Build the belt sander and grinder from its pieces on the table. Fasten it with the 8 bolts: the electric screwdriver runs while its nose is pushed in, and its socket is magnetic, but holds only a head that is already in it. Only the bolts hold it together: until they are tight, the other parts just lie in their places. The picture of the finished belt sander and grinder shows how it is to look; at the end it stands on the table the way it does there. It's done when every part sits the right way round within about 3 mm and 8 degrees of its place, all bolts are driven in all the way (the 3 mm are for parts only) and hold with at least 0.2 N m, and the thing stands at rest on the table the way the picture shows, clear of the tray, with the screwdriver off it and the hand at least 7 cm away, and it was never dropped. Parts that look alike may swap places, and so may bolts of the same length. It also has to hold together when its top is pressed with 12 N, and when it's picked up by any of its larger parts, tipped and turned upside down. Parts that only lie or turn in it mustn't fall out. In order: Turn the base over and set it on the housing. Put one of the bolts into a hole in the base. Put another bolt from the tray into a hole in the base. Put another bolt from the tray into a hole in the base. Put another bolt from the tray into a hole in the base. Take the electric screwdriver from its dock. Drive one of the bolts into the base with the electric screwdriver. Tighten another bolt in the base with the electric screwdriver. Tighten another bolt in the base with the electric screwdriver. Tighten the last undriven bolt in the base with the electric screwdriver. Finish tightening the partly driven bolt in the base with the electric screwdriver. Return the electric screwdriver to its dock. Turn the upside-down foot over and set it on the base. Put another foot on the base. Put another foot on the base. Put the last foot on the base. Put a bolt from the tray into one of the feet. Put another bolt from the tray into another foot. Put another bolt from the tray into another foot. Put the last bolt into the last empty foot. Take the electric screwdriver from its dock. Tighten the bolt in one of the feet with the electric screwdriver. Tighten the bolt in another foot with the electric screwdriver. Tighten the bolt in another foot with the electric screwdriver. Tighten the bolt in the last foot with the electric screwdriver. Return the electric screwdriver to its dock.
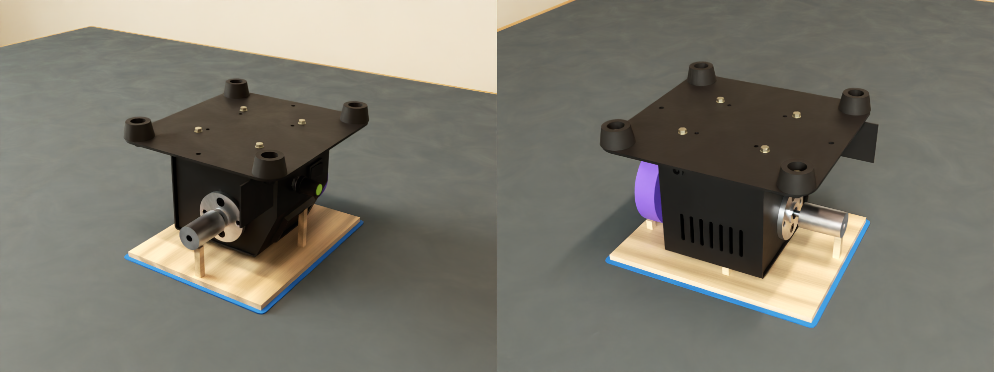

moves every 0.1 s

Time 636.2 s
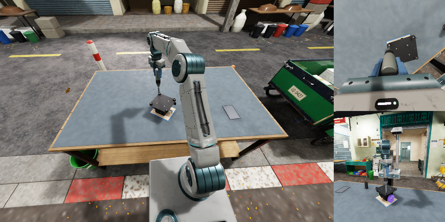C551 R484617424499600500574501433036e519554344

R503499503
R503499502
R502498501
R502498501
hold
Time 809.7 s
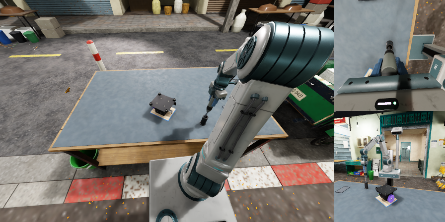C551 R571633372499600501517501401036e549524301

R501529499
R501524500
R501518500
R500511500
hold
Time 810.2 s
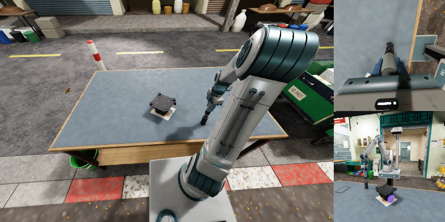C551 R572643372499600501517501401036e552527307

R500500500
hold
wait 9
R500499499
R501500499
R501502498
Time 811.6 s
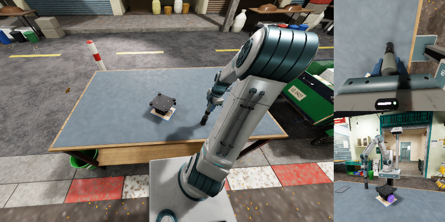C551 R572643372499600501517501401036e552527308

R501503498
R500504499
R500504500
R500504500
R501503500
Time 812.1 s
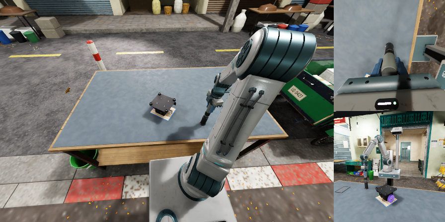C551 R572646371499600501517501401036e553528309

R501503500
hold
R500500500
R500500500
R500501499
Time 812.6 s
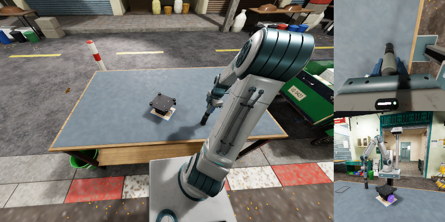C551 R572647371499600501517501401036e554528310

R501501500
R501498500
hold
hold
hold
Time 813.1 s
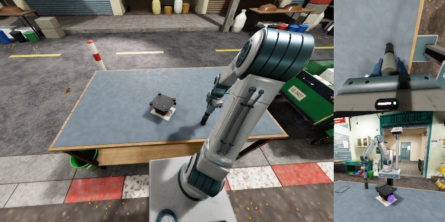C551 R572647371499600501517501401036e554528310

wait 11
R499500500
R499501500
R499502500
hold
R500501500
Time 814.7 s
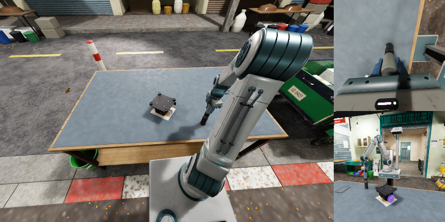C551 R572648371499600501517501401036e554529310

R500501500
R500501500
R500499500
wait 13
R501500500500500500522
hold
hold
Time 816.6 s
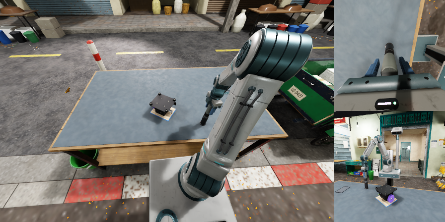C551 R572648371499600501517501401058e554529310

hold
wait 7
R500496500500500500505
R500488500
R500478500
R500470500
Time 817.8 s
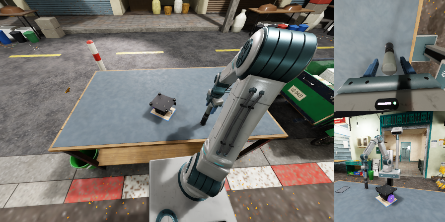C551 R572644371499600501517501401063e553527308

R500467500
R500467501
R500470501500500500503
R500475501
R500480501
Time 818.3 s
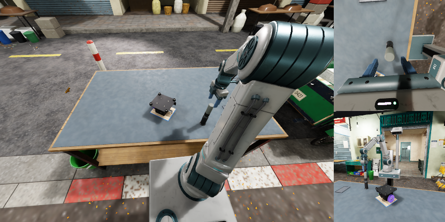C551 R572628372499600501517501401066e549523300

R500484500
R500489499
hold
hold
hold
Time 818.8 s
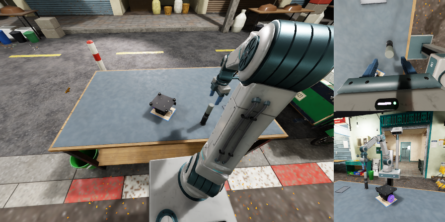C551 R572623372499600501517501401066e548523298

hold
hold
hold
hold
hold
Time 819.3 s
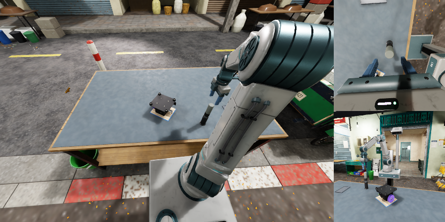C551 R572623372499600501517501401066e548523298

hold
hold
hold
hold
hold
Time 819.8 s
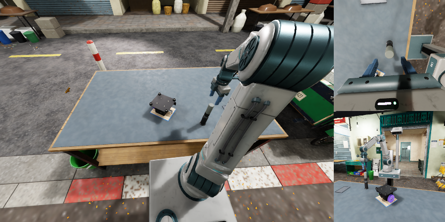C551 R572623372499600501517501401066e548523298

done
